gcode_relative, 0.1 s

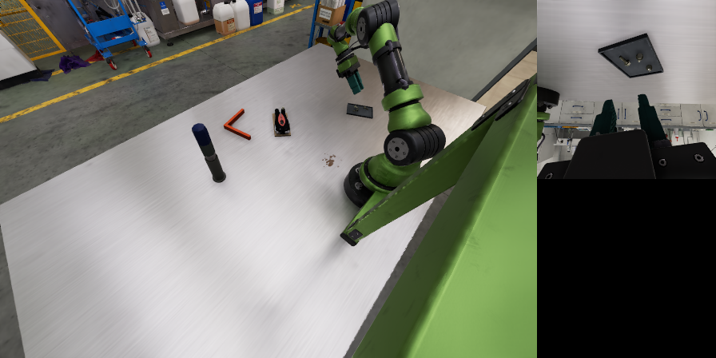R 282 -332 96, -74 0 -67, 15 -97 -16, 32. Camera 29 451 532, 38 -38 -84, -70 -71 0

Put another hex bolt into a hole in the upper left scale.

G91 G1 X-3.5 Y-4.4 Z-6.7 A-2.5 B1.2 C-0.9 S31.6
